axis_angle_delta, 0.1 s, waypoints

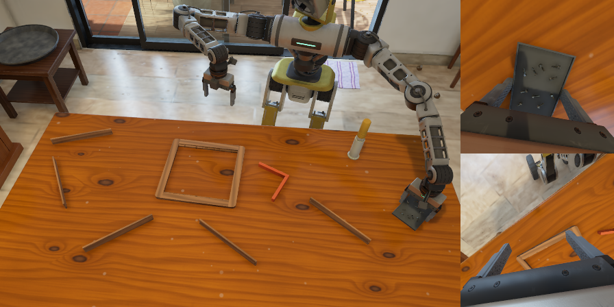R 336 -288 184, 0 0 -100, 17 99 0, 110. L 510 533 14, 0 1 -100, -51 -86 -1, 96. Base. Camera 1389 101 1171, -61 -20 -77, -31 95 0

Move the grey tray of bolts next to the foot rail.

right rotation: 0.17 -0.08 -0.98 0.6
left position: 0.0 0.0 0.6; rotation: -0.03 -0.96 0.28 0.3; gripper: 8.0
base: 0.0 0.0 0.0
